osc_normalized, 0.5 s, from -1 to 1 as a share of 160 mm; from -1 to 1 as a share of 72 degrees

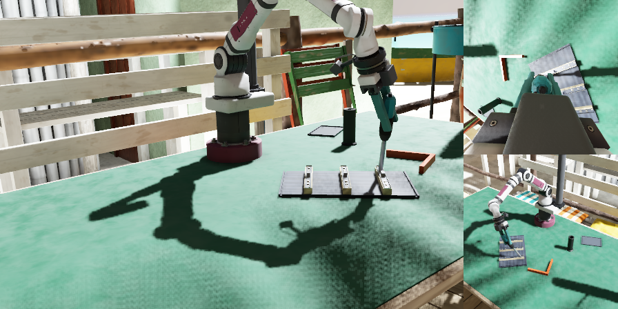R 500 76 161, 5 41 -91, 20 -90 -39, 27. Camera 1165 -850 396, -78 56 -26, 60 80 -5

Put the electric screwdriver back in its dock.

[0.000, 0.000, 0.000, 0.000, 0.000, 0.000, 0.99]
